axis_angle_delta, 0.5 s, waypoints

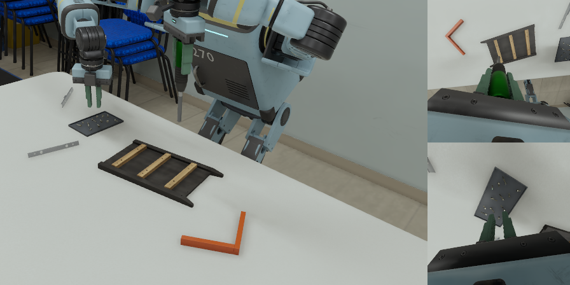R 432 -219 841, 0 -1 -100, -66 75 0, 17. L 479 179 1092, 0 0 -100, -35 -94 0, 31. Base. Camera 1222 830 1461, -70 -51 -50, -62 78 8

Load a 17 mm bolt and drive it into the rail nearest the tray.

right position: -0.4 0.8 -3.7; rotation: 0.00 0.00 1.00 24.7; gripper: 0.9
left position: 0.0 0.0 -0.1; rotation: -0.10 0.33 0.94 0.4; gripper: 0.0
